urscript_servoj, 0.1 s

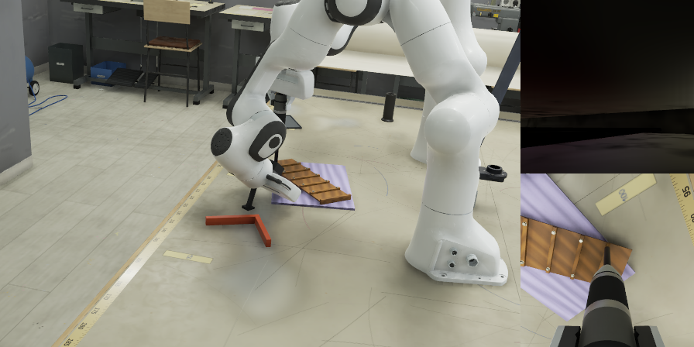R joints 39 12 -4 122 1 46 -25, 520 -26 211, 0 0 -100, 87 -50 0, 37. L joints 20 34 -7 126 61 62 20, 473 154 21, -41 -64 -65, 84 -54 0, 0. Camera 202 1715 701, 19 -91 -37, -97 -23 7
servoj([0.6888, 0.2148, -0.0633, 2.1254, 0.0195, 0.8038, -0.4339]) # right
rq_move(138) # right
servoj([0.3488, 0.5977, -0.1296, 2.1978, 1.0581, 1.0763, 0.3475]) # left
rq_move(255) # left

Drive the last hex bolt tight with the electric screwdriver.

servoj([0.6890, 0.2186, -0.0631, 2.1316, 0.0205, 0.7925, -0.4346]) # right
rq_move(255) # right
servoj([0.3497, 0.6103, -0.1269, 2.1963, 1.0624, 1.0688, 0.3433]) # left
rq_move(254) # left
